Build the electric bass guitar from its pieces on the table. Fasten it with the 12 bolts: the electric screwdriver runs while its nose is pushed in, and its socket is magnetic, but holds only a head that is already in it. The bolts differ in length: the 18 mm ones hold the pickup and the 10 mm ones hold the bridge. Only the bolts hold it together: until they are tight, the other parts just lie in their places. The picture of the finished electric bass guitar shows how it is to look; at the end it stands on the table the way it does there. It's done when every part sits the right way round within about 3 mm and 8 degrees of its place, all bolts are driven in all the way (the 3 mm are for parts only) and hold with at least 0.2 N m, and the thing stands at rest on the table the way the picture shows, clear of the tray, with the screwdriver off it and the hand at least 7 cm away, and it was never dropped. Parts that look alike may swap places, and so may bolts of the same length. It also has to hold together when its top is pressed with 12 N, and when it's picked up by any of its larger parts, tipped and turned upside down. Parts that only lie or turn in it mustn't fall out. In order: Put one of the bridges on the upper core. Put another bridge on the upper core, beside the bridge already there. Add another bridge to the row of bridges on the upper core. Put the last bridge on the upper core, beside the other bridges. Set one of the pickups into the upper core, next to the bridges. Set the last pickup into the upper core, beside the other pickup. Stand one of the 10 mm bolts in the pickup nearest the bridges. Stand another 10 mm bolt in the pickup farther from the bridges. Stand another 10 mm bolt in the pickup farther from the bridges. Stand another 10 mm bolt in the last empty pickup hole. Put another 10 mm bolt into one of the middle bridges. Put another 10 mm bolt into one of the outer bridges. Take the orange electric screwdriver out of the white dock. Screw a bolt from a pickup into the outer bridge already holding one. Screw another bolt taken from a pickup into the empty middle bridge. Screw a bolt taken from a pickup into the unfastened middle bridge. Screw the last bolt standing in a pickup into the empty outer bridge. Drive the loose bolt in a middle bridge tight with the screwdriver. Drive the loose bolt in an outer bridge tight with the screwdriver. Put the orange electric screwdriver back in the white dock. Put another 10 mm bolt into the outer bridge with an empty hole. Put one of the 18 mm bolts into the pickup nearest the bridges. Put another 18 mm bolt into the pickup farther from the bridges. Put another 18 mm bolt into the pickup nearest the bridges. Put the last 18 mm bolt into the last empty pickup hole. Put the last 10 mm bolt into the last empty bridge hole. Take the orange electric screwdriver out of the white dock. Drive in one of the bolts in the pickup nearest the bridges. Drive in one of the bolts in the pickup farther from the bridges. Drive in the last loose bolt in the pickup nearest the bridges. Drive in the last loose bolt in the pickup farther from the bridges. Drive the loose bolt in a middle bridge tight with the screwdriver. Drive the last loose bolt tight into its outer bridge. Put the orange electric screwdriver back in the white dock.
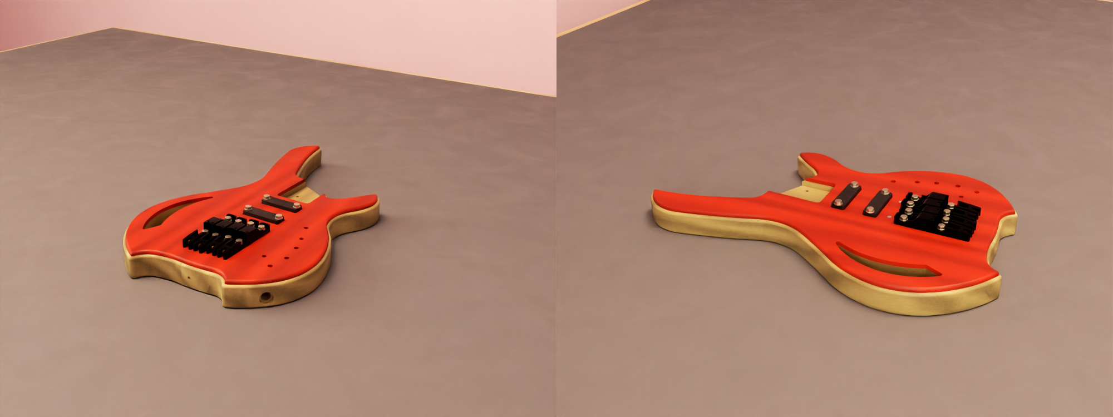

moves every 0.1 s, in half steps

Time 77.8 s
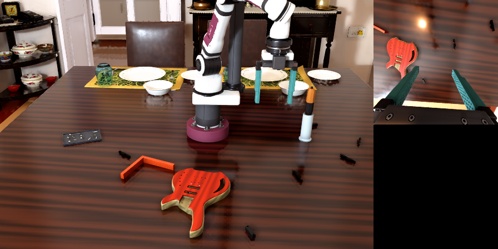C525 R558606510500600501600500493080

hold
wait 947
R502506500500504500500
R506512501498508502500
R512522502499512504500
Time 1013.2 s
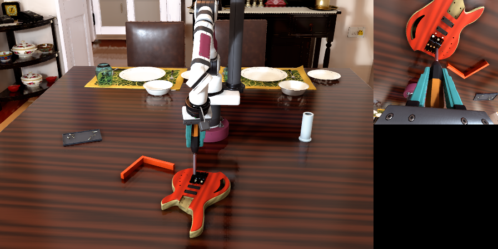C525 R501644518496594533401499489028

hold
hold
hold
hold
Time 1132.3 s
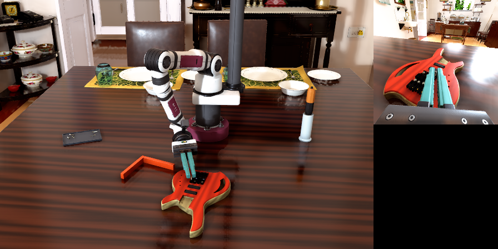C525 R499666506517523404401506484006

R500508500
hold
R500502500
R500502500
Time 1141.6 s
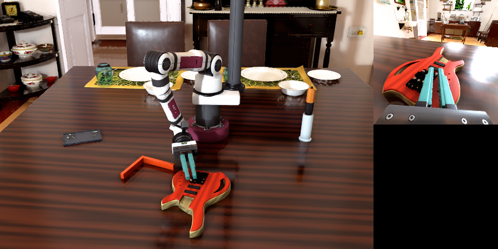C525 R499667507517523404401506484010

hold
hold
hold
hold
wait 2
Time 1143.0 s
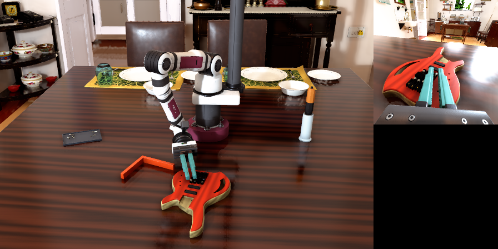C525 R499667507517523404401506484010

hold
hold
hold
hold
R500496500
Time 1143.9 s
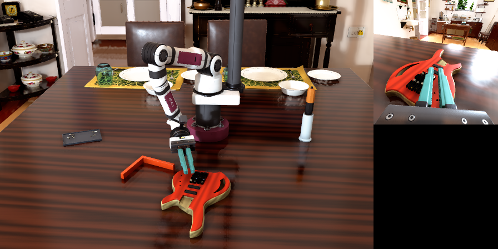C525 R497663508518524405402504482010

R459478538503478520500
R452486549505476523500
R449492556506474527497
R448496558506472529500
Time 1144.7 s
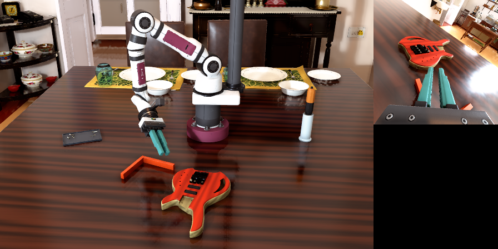C525 R475660531539544419421471446012

R445506552512472527500
R443506553514472528500
R441506555514474528500
R441508557514474526500
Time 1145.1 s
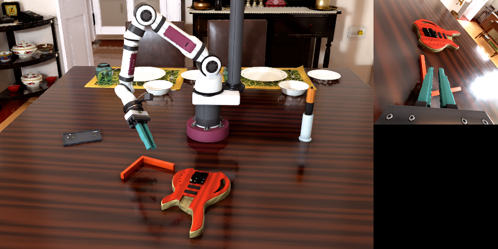C525 R464661543543559432439463430012

R441508557514474526500
R442506559514474528500
R442506559514474528500
R442506559514474528500
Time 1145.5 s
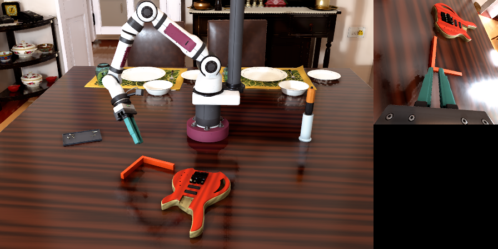C525 R451662555542573446461461417012

R442506559514472528500
R441504557514472528500
R441504557516474526500
R439504557516474526500
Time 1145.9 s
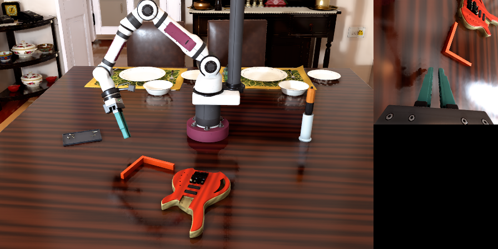C525 R439663568536585461485464408012

R437504557516474526500
R435506558516472526500
R435506556518472526500
R433508556518474526500
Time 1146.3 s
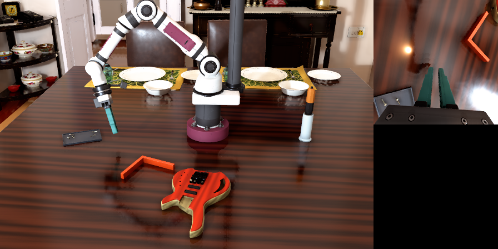C525 R426664580525594477509474404012

R432510558518474526500
R434512558518474526500
R437514555518474524500
R443516553515476522500
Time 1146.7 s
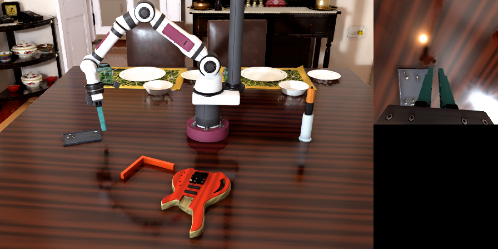C525 R414666590514598490528486405012

R448520546513478520500
R457522536512482516500
R465526527510486513500
R477526520507490509500
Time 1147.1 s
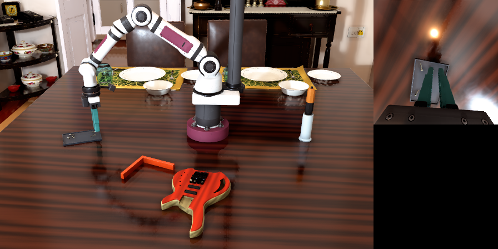C525 R405670599503600499541497409012

R488524512503494506500
R495518505
hold
hold
hold
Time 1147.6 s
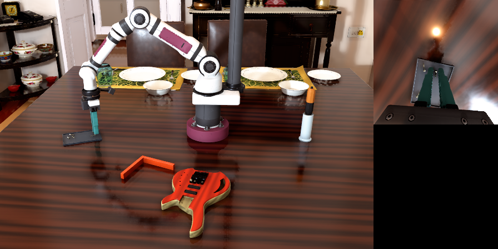C525 R403674600501600500543499410012

R500500500502498500500
hold
R500500500500500500500
hold
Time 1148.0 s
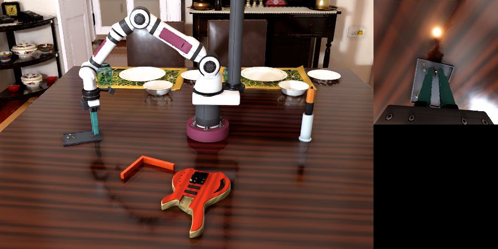C525 R403674600501600501544500410012

hold
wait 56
R500502498
R500506498
R500510498
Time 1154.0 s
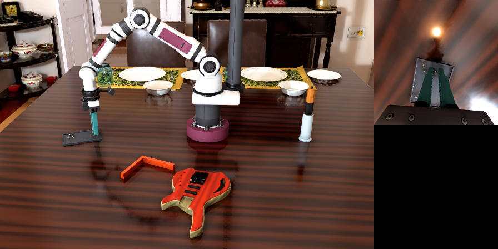C525 R403675600501600500544500410012

R500514500
R500514500
R500510500500498500496
R500506500
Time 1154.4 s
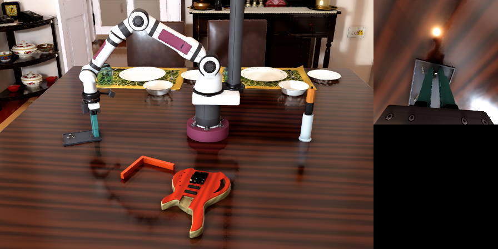C525 R403677600501600500544500410012

hold
hold
R500504500500500500497
hold
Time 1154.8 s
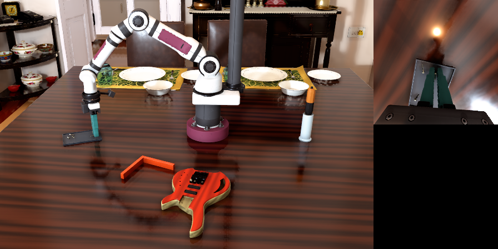C525 R403677600501600501544500410006

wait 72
R500500498
R500492498
R503478495500500498500
R514464486499502494500
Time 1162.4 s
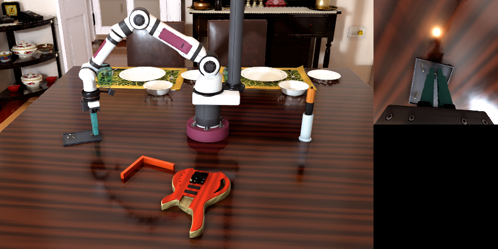C525 R403674599502600500544500410006

R526456472501504490500
R546458453503506481500
R562466439504506473500
R575474429506508469500
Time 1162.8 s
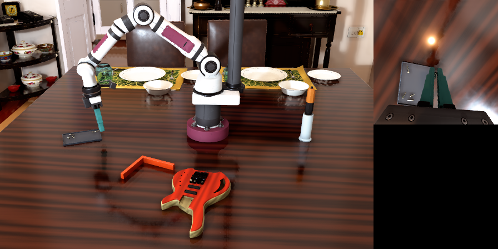C525 R414666589516599503540496409006

R582482424505508467500
R584488421507508467500
R584492421507508465500
R583494419507510465500
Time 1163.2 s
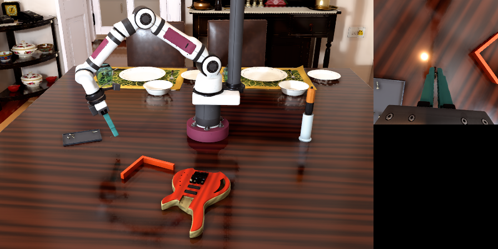C525 R431664573538592507533493406006

R583496417505510465500
R583496415505510465500
R583496415505510465500
R581494416507510467500
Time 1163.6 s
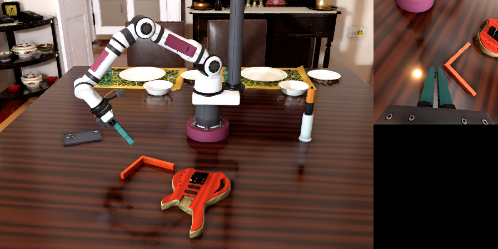C525 R448663556559580508525491404006

R581494418507508467500
R581494418507508465500
R581494420507510465500
R583494419507510467500
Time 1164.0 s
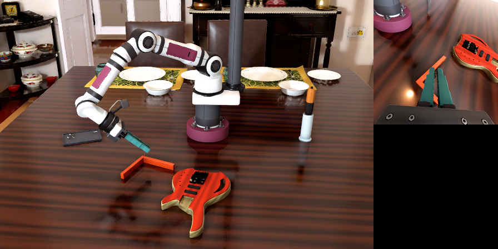C525 R465661539577564509518492402006

R585494419507510467500
R583494417507510467500
R581494418507512467500
R579494418507512467500
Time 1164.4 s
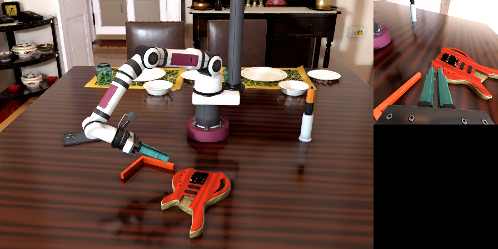C525 R482660522589544507510496401006

R579496418505510467500
R574498423506510469500
R569500430506510473500
R560502439505510475500
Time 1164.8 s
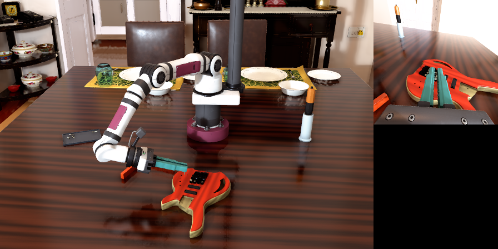C525 R496659508596527505505499400006

R551504448505510477500
R543508462503508481500
R532510471502506488500
R520512481501504492500
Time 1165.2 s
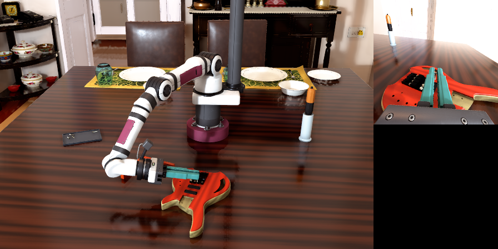C525 R506661499599513501501501400006

R511510490501504494500
R505506495
hold
hold
hold
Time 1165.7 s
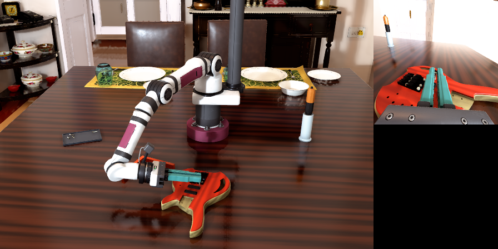C525 R507662498599511500500502400006

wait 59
R500502500
R498506502
R498510502
R498510502
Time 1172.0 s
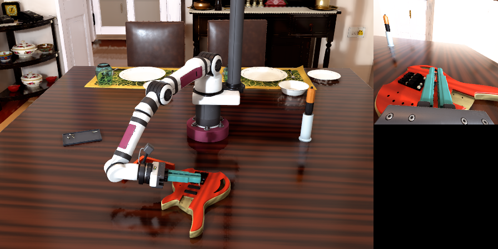C525 R506663499599511500500501400006

R500510500
R500508500
R500506500
R500504500
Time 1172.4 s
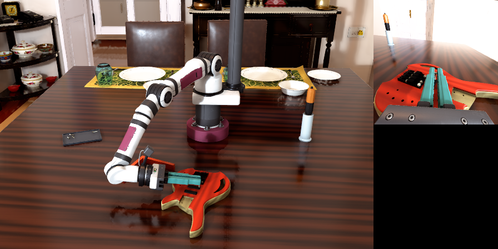C525 R506665499599511500500502400006

R500504500
hold
hold
hold
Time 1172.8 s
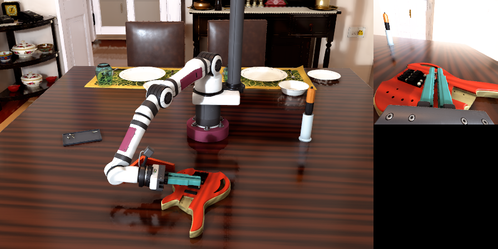C525 R506665499599511500500502400006

hold
hold
hold
hold
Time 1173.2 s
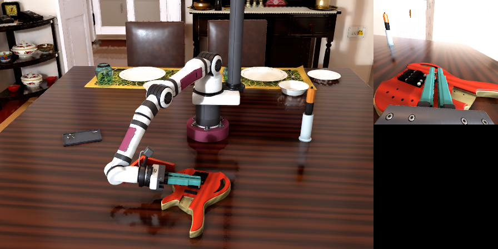C525 R506665499599511500500502400006

hold
hold
hold
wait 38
R500502500
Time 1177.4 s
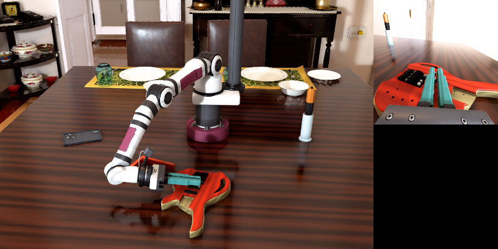C525 R506665499599511500500502400006

R500504500
R500508500
R500510500
R500508500
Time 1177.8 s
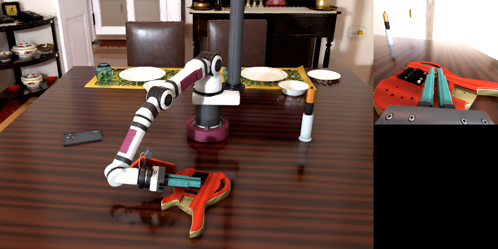C525 R506667499599511500500502400006

R500506500
hold
hold
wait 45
R500500500500500500504
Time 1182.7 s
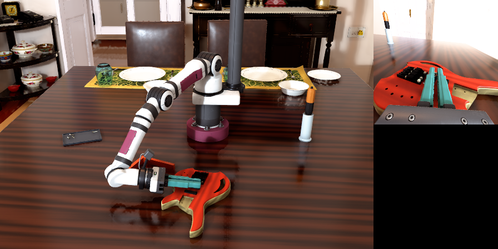C525 R506667499599511500500502400006

hold
hold
hold
hold
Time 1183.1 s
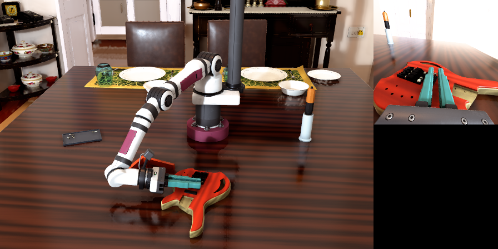C525 R506667499599511500500502400010

hold
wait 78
R500496500
R500486500
R492478503504502501500
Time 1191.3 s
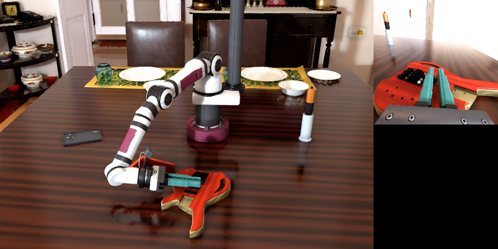C525 R506666499599511500500502400010

R477472509510506503500
R462472518517512504505
R451476527521516505500
R445482536525518507500
